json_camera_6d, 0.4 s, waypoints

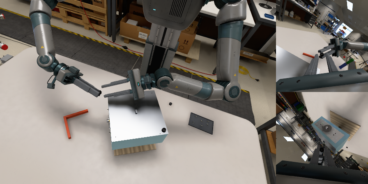R -184 5 689, 85 53 1, 9 -15 98, 18. L -143 -5 683, -97 21 11, -22 -97 -12, 32. Base. Camera 805, 13 -62 -77
{"right": {"position": [-0.184, 0.005, 0.689], "rotation": [-0.522, 0.835, 0.174, 0.086, -0.151, 0.985], "gripper": 0.018}, "left": {"position": [-0.143, -0.005, 0.683], "rotation": [-0.076, 0.143, -0.987, -0.221, -0.967, -0.124], "gripper": 0.032}, "base": [0.000, 0.000, 0.000]}

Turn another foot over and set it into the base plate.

{"right": {"position": [-0.184, 0.005, 0.689], "rotation": [-0.522, 0.835, 0.174, 0.086, -0.151, 0.985], "gripper": 0.000}, "left": {"position": [-0.160, -0.001, 0.686], "rotation": [-0.077, 0.143, -0.987, -0.223, -0.967, -0.123], "gripper": 0.032}, "base": [0.000, 0.000, 0.000]}
